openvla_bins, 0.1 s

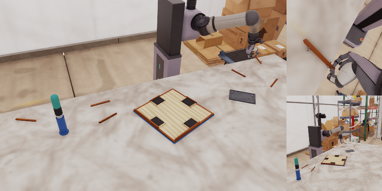R 834 -287 1853, 74 54 41, -68 58 45, 0, tips 15 30 90, 16 49 91, 6 38 53, -9 36 46. Base. Camera 914, 0 -79 -61

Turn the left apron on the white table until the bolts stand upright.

128 128 128 127 137 118 0 128 128 128 128 128 128 128 128 128 128 128 128 128 128 128
